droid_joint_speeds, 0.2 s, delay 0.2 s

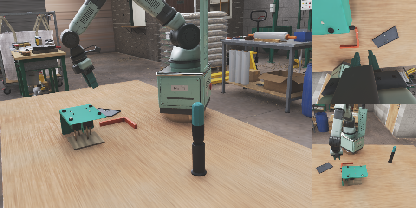R joints -34 42 -2 98 -7 59 -17, 383 185 194, -20 -28 -94, 82 -58 0, 27. Camera -294 1335 479, 30 -91 -29, -95 -30 -5

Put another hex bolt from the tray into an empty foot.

[0.29, 0.25, -0.15, -0.02, -0.08, 0.03, -0.11, 0.74]
